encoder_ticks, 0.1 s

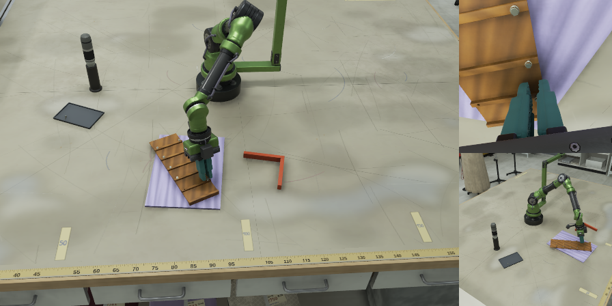R joints -21 46 -45 99 43 56 -93, 487 -68 34, 23 10 -97, -43 90 0, 11. Camera 1506 -97 1079, -73 7 -68, 8 100 2
1809,2576,1531,3170,2542,2684,988,11

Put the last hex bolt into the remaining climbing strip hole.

1804,2558,1513,3176,2522,2702,1014,11
